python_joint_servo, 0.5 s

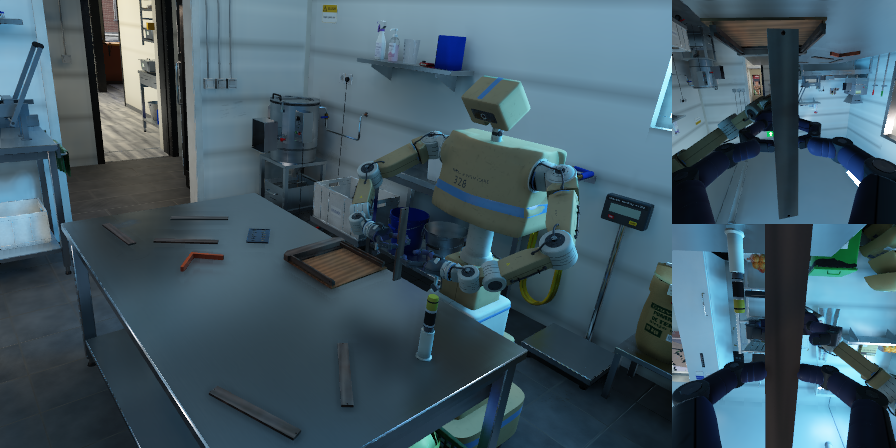R joints 63 28 -98 71 11 47 -24, 449 6 224, 1 100 2, -100 1 0, 26, tips 0 -23 130, 0 19 130. L joints 59 35 -98 79 14 38 -26, 444 29 202, 14 -99 -1, 99 14 -1, 44, tips 0 31 130, 0 -30 130. Torso joints 518. Base. Camera 1594 1057 894, -58 -72 -37, -79 61 7
right.servo_j([1.095, 0.483, -1.704, 1.233, 0.199, 0.812, -0.414])
right.gripper.move(0.026)
right.move_thumb(0.000, -0.023, 0.130)
right.move_index(0.000, 0.019, 0.130)
left.servo_j([1.036, 0.618, -1.714, 1.385, 0.240, 0.671, -0.462])
left.gripper.move(0.044)
left.move_thumb(0.000, 0.031, 0.130)
left.move_index(0.000, -0.030, 0.130)
torso.move(0.518)
base.move(0.000, 0.000, 0.000)

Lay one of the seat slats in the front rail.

right.servo_j([1.313, 0.644, -1.886, 1.412, 0.116, 0.727, -0.375])
right.gripper.move(0.011)
right.move_thumb(0.000, -0.015, 0.126)
right.move_index(0.000, 0.005, 0.124)
left.servo_j([1.452, 0.846, -1.945, 1.652, -0.120, 0.506, -0.423])
left.gripper.move(0.045)
torso.move(0.514)
